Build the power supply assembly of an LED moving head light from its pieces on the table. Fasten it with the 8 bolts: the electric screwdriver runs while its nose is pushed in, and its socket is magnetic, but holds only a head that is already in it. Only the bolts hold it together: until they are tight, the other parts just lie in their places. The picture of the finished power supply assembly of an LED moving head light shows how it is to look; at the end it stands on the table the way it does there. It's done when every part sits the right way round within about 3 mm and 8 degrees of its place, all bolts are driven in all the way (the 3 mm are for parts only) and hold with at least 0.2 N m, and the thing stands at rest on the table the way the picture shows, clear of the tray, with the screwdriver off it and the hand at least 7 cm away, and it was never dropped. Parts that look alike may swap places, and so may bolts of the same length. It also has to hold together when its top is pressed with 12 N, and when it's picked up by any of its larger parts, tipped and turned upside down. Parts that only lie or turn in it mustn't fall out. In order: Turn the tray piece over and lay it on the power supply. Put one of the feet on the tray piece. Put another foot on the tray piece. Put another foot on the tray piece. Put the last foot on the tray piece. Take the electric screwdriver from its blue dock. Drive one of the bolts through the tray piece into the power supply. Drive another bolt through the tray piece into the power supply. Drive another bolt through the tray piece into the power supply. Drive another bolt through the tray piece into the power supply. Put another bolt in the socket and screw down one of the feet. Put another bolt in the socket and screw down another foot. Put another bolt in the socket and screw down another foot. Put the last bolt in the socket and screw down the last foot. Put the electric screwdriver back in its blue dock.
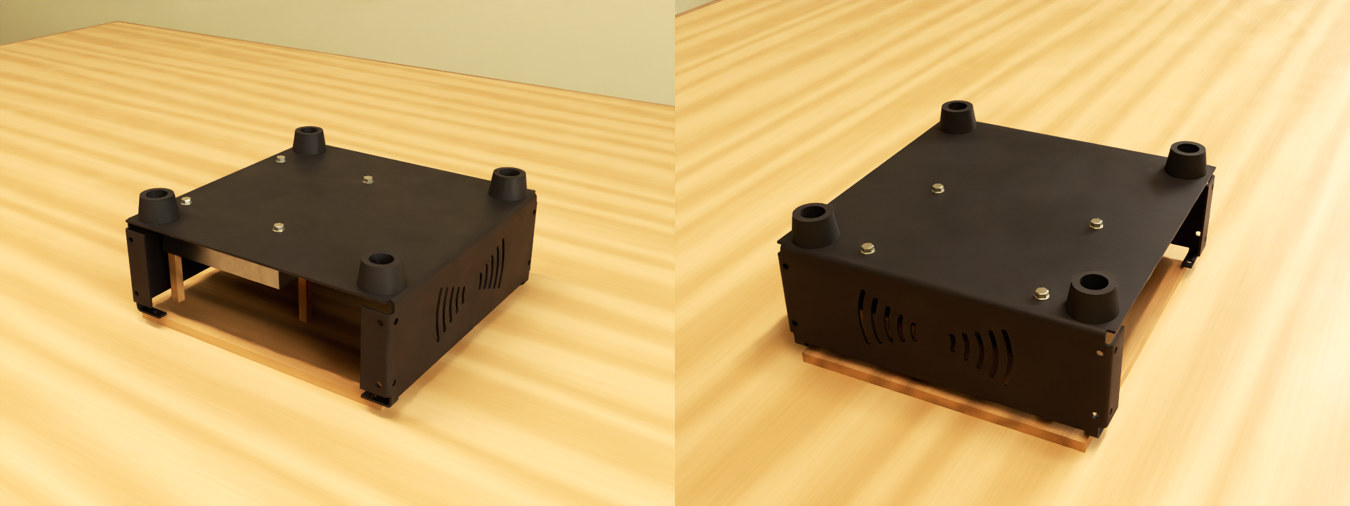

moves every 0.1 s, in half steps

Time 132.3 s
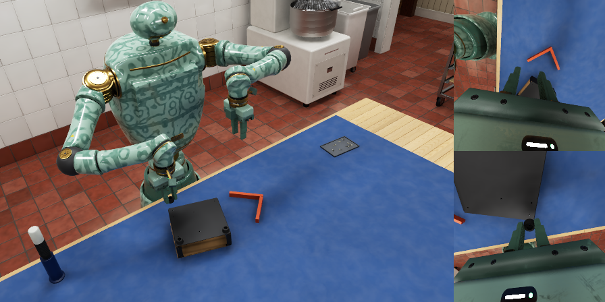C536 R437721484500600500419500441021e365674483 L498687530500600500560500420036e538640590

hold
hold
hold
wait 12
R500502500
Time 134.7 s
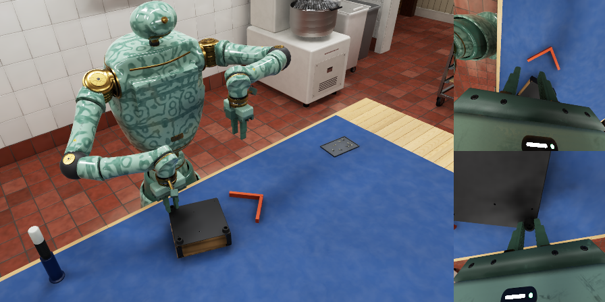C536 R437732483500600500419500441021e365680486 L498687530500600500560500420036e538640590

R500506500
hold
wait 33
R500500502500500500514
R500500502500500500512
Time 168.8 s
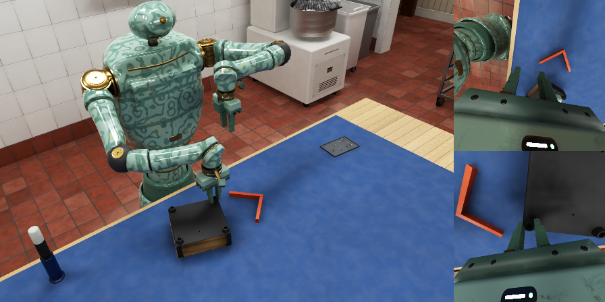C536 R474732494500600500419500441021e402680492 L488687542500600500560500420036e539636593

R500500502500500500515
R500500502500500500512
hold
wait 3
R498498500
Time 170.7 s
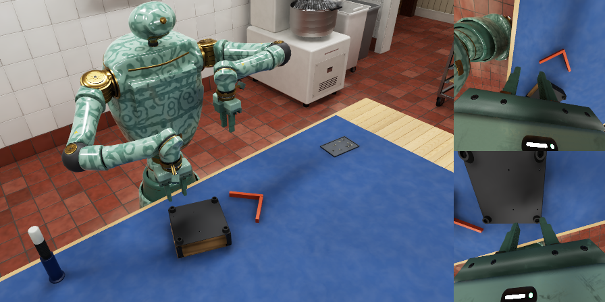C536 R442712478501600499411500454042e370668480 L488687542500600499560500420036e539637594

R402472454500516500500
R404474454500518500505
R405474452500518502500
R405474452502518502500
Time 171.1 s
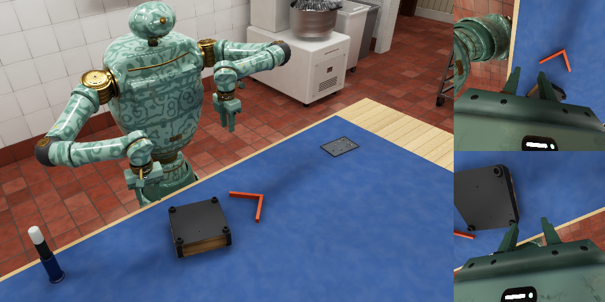C536 R421707468501600499406500466047e351662482 L488687542500600500560500420036e539637593

R405474452502518500500
R404474454500518500503
R406474454500518502500
R408474454500520502500
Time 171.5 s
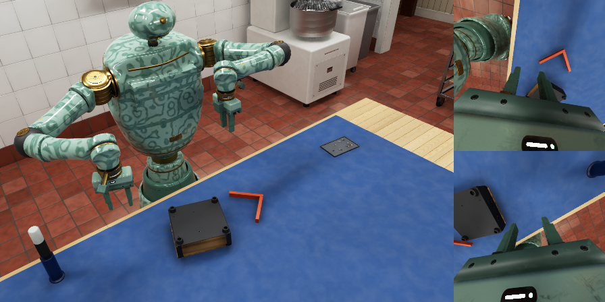C536 R401701458501600499402501479050e335656487 L488687542500600499560500420036e539637593

R408474454500518502500
R406472454500516502505
R408470456500516500500
R408470454500516500505
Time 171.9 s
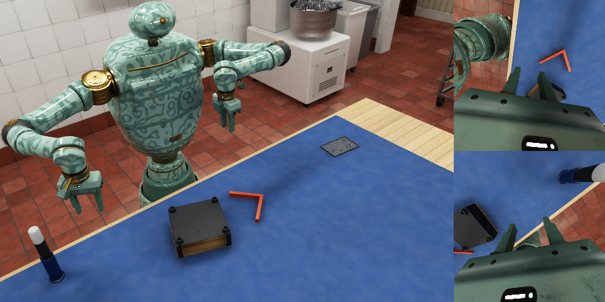C536 R382696448501600500400501491055e325652492 L488687542500600500560500420036e539637593

R406472454500516500500
R406474454500514502500
R408474454498512502500
R410476454498510502500
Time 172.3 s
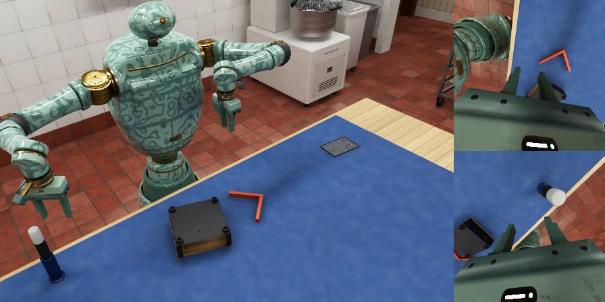C536 R362690438500600500400500502060e320649496 L488687542500600499560500420036e539637593

R422486462500508500500
R437496469500506500500
R460508482
R483514492
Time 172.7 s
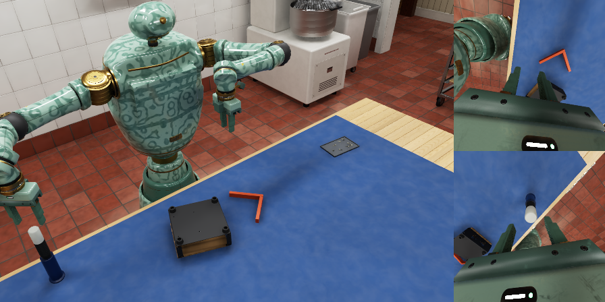C536 R348689431501600500400501506060e320648496 L488687542500600500560500420036e539637593

R496512498
hold
hold
hold
hold
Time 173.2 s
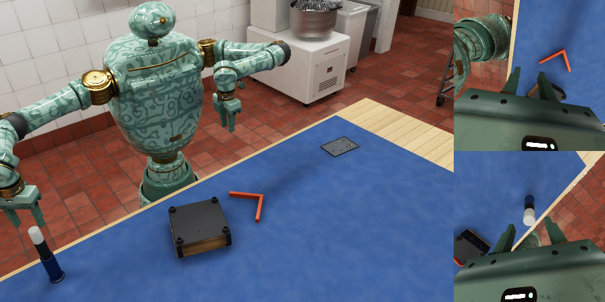C536 R348691431500600500400500506060e320649496 L488687542500600500560500420036e539637593

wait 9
R500500502
R500506502
R500512502
R500522502
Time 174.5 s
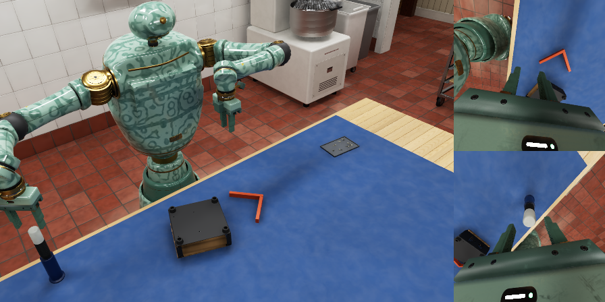C536 R348693431500600500400500506060e319649497 L488687542500600500560500420036e539637593

R500532502
R500544502
R500552500500500500495
R500556500
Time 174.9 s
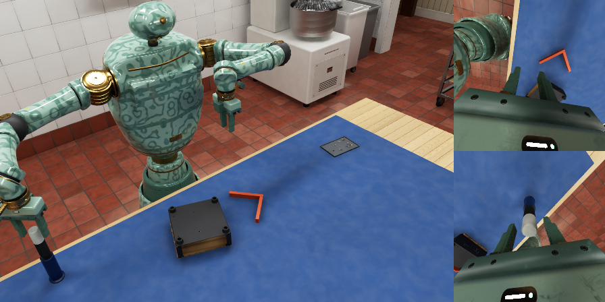C536 R348703431500600500400500506055e319650497 L488687542500600500560500420036e539637593

R500558502498500500494
R500556502
R500548502
R500536502500500500500
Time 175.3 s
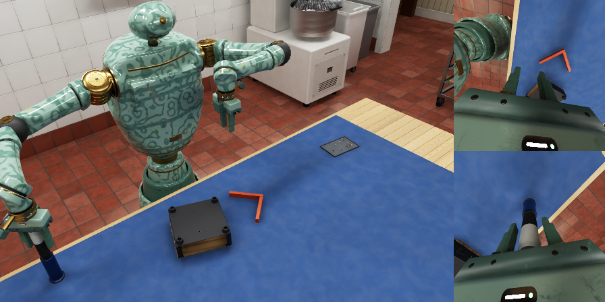C536 R348714431500600499400500506050e319652498 L488687542500600500560500420036e539637593

R500524500
hold
hold
R500498502500500500460
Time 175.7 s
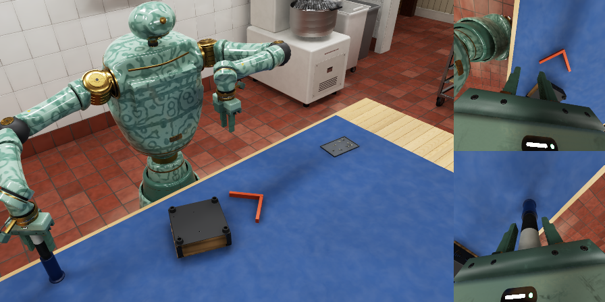C536 R348716431500600499400500506048e319653497 L488687542500600500560500420036e539637593

R500498502500500500460
R500500500500500500467
R500500500
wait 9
R500496500
R500488500
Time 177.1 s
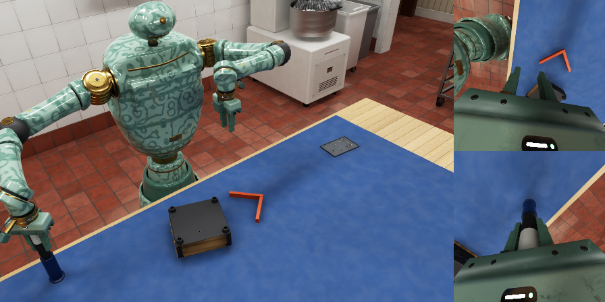C536 R348716431500600500400500506030e319653497 L488687542500600500560500420036e539637593

R500470502
R500452502
R500432502
R502416500
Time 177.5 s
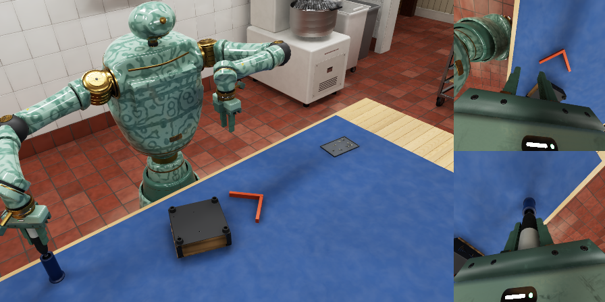C536 R348707431500600499400500506030e319651498 L488687542500600500560500420036e539637593

R502406500
R502404502
R500412502
R498426500
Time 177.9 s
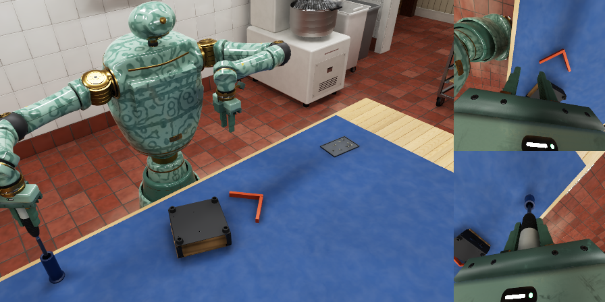C536 R348688431500600499400500506030e320649496 L488687542500600500560500420036e539637593

R498446500
R502464500
R502478500
hold
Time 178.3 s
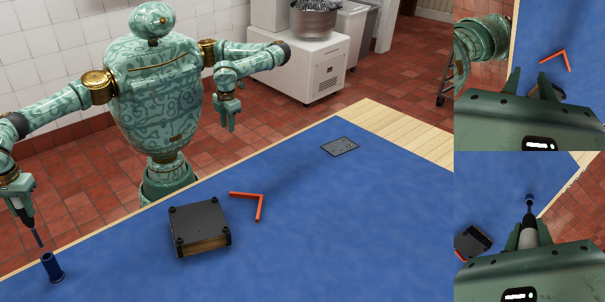C536 R348680431500600500400500506030e322647495 L488687542500600500560500420036e539637593

hold
hold
hold
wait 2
B500506500
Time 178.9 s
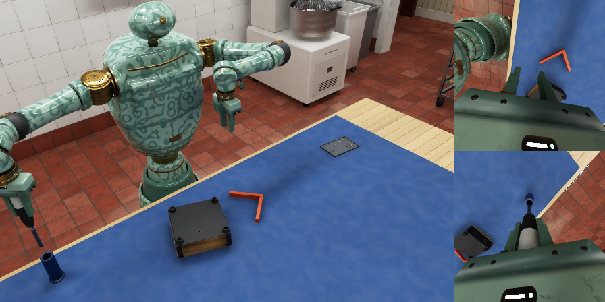C536 R348680431500600500400500506030e322647495 L488687542500600500560500420036e539637593

B500519500
B500533500
B500544500
B501551500
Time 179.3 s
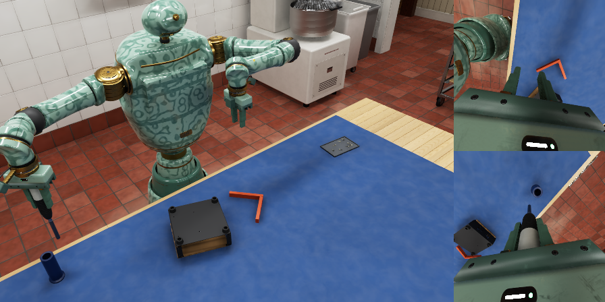C536 R360680440500600500400500506030e332647502 L501687551500600500560500420036e549636601

B501554500
R500498502 B500552500
B500544500
B500531500
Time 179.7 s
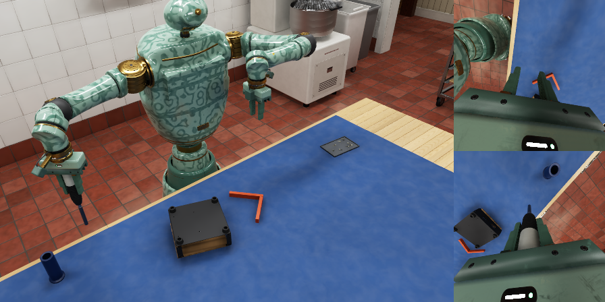C536 R377679452500600499400500506030e349647515 L517687563500600499560500420036e566637613

B500517500
hold
hold
hold
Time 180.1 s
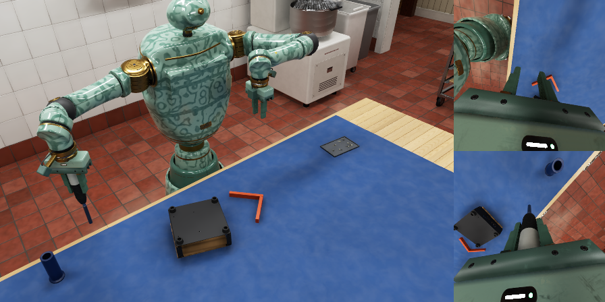C536 R378680453500600500400500506030e352647517 L519687564500600500560500420036e570637616

hold
L502500502
hold
hold
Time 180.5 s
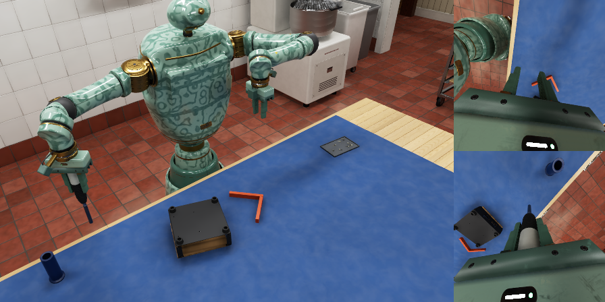C536 R379680453500600500400500506030e352647517 L519687564500600500560500420036e570637616

hold
hold
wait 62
R502496502 L502500502
R507496507 L508502503500498500500
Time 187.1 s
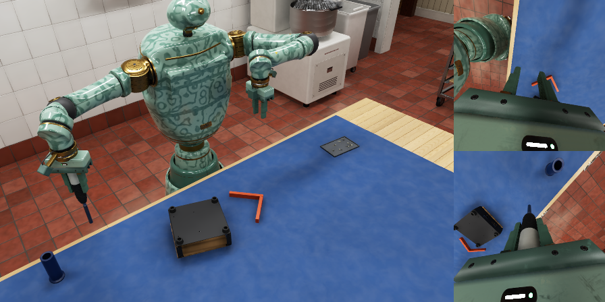C536 R379680453500600500400500506030e352647517 L519687564500600500560500420036e570637616

R514496516 L515506506500496500505
R527492527 L531514511500492500500
R540490538 L546522517500488500507
R557488550 L566528521500480500500
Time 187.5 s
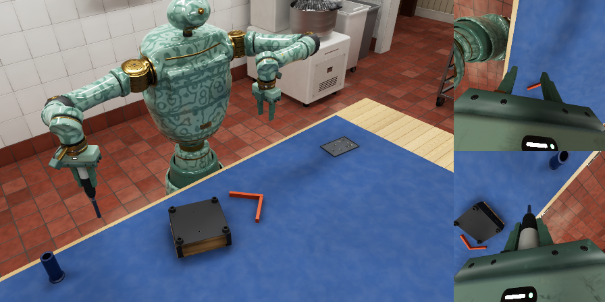C536 R386679459500600499400500506030e351647518 L527691566500600500566500425048e572639621

R568486561 L580534524500472500507
R575484568 L588538525500466500500
R579484571 L590540528500462500507
R581486569500492496500 L590540526500458498500
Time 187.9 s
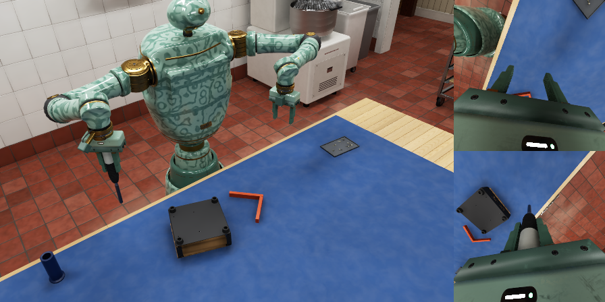C536 R402676473500600499400500506030e350646519 L546699572499600500583500444062e576645636

R583486569497482492500 L592540526500456498507
R585484567490462483500 L590540526500454500500
R588484566480442476500 L590540526500452500507
R592484562475426471500 L590538526500452498500
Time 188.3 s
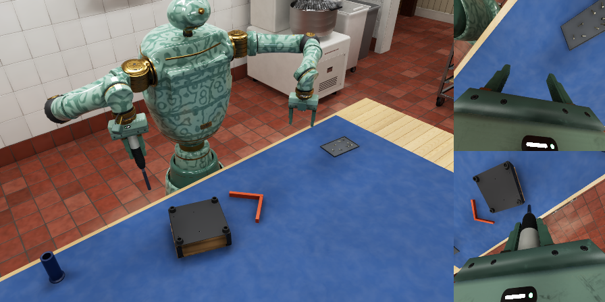C536 R420673487514599491404511473030e351646518 L565708577499600500597501476076e578649647

R595486556469418471500 L588540527500452498508
R599488551465414474500 L590540528498452498500
R602490547462412480500 L590540528498454498507
R602492545461416490500e546522465 L592540526500456500500
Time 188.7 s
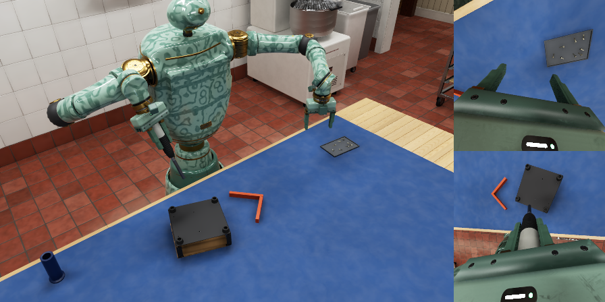C536 R441672498538591483441509420030e353649517 L584717583500600500599500511091e577652654

R598494544462420498500 L592540526500456500507
R596494546469428509500 L590540526500460498500
R593498550476434520500 L588538525500464498506
R591498550483442528500 L584542523498468498500
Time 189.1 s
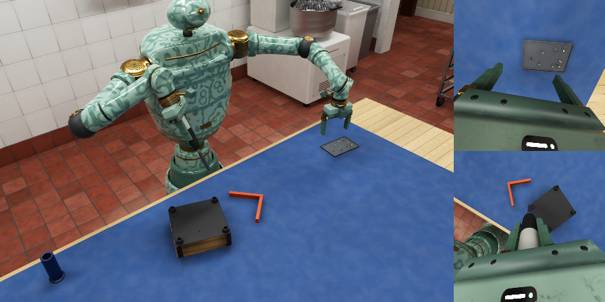C536 R461672508538591484489488401030e373654505 L603726588500600501592500539104e577655654

R589500552490450533500 L576546520498472498506
R589498552498456536500 L557546514498482498500
R587498551504462537500 L535544508500490498500
R585496551508466535500 L516536502
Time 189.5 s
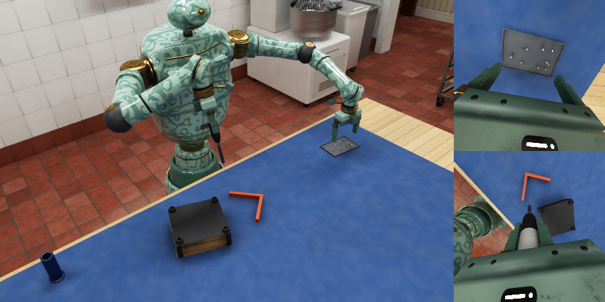C536 R480672518515599493524490403029e405646499 L614736592500600501587500550110e576660650

R585494551511472531500 L502524500
R587494551510482521500 L496510500498500500500
R589496550507490511500 L498502500
R590496548
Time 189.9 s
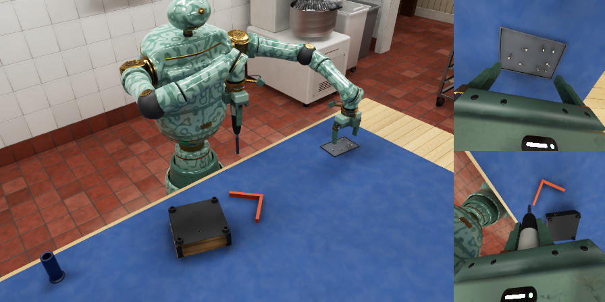C536 R499672529500600500536500407030e431638505 L614738592500600500587500550110e576661649

R590498548
R589498550
R583496549
R570494546
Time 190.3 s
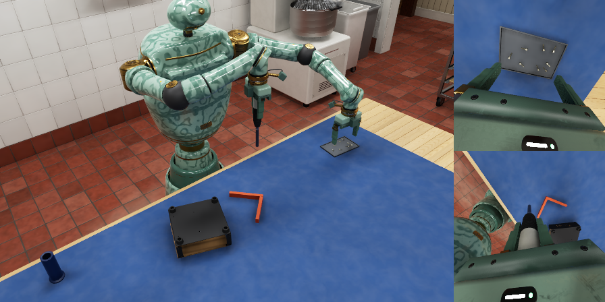C536 R517672539500600500537500407030e450637516 L614738591500600500587500550110e576661649

R552494540
R533494528
R520494516
R509496507
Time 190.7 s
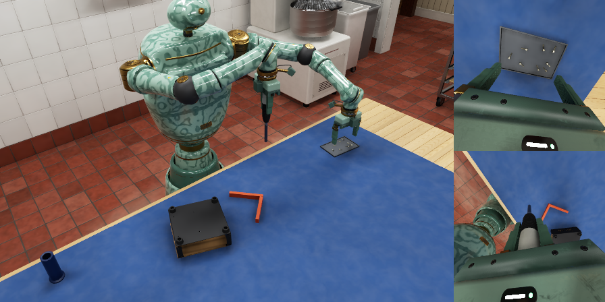C536 R524671544500600500536500407030e457636523 L614738591500600500587500550110e576661649

hold
hold
hold
hold
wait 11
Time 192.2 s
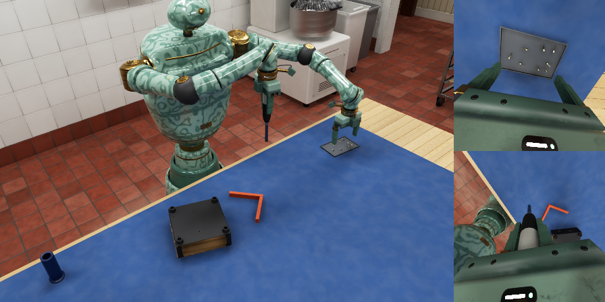C536 R524671544501600500536500407030e457637523 L614738591500600500587500550110e576661649

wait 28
L498496500500500500486
L498488500
L498478502500504500466
L496466504500510500500
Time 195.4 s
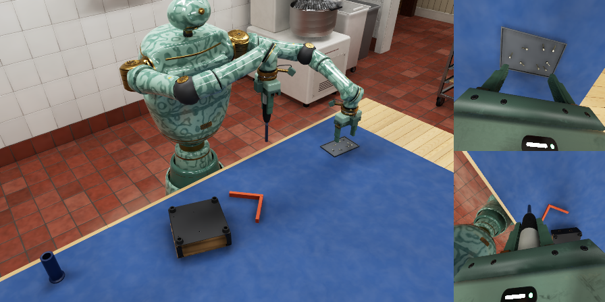C536 R524671544501600500536500407030e458637523 L614736591500600500587500549066e576660650

L489462505500526500474
L481476508500556500500
L477492510500582500481
L477504512500594500500
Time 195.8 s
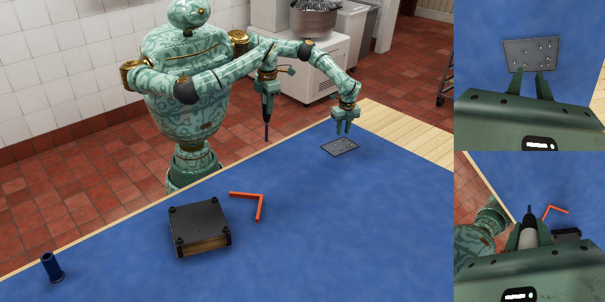C536 R524671544501600500536500407030e457637523 L611731593500600500599500513021e576659654

L477510510500596500490
L479514510500596500500e499502514
L481516508500596500500
L483518508500594500500
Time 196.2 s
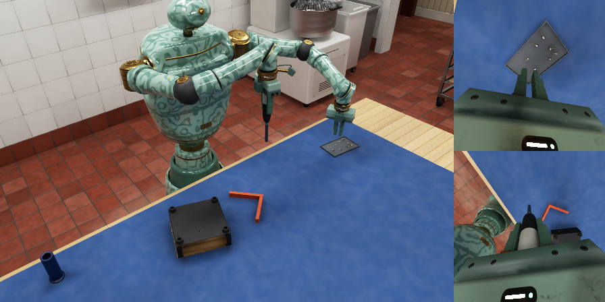C536 R524671544501600500536500407030e458637523 L607734594500600499584499446011e576660658

L485522508500584500500
L487526507500562500500
L489528505500540500500
L494524501500520500500
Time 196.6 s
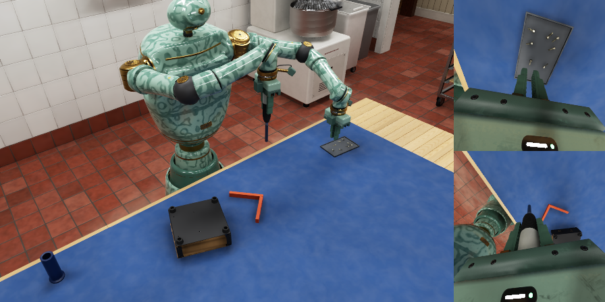C536 R524671545501600500536500407030e457637523 L604740595500600499549500413011e575663659

L498516500
L500506500
hold
hold
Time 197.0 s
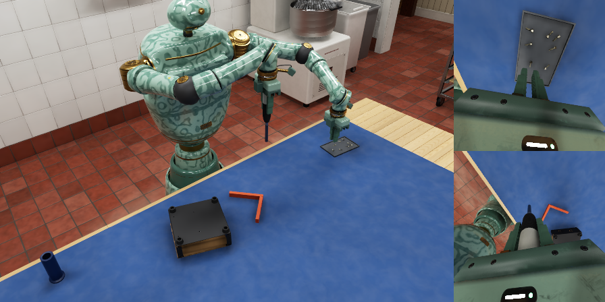C536 R524671544501600500536500407030e457636523 L604742595500600500547500412011e575664658

hold
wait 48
L498502500
L498506500
L500512500
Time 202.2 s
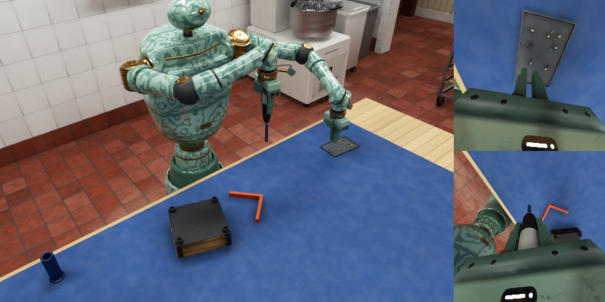C536 R524671544501600500536500407030e458637523 L604743595500600500547500412011e575664658

L500516500
L500520500
L500520500
L500518500
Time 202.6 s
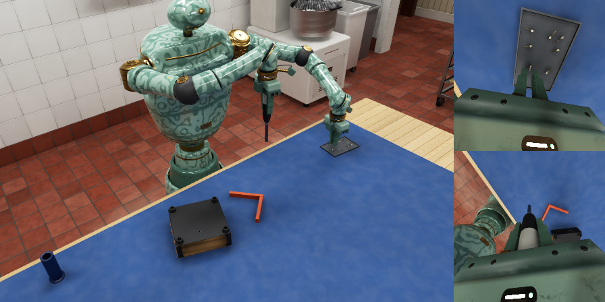C536 R524671544501600500536500407030e457637523 L604747595500600500547500412011e575666657

L498514500
L498508500
L500504500
hold
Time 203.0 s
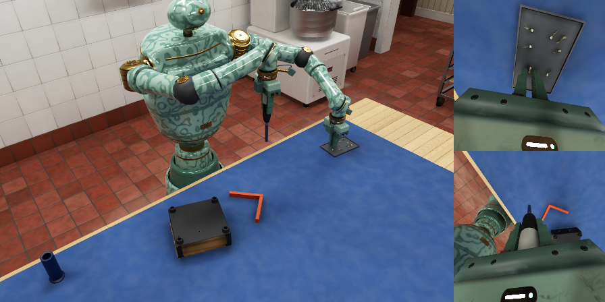C536 R524671544501600500536500407030e457636523 L604749595500600500547500412011e575667656

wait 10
L498500502
L498502502
L500504502
L500504500
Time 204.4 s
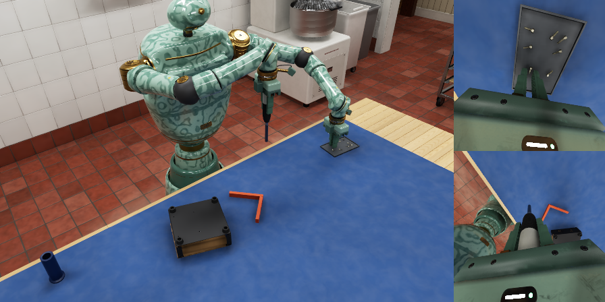C536 R524671545501600500536500407030e458637523 L604750595500600500547500412011e574667656

hold
L500498500
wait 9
L498500500
hold
hold
L498500502500500500489
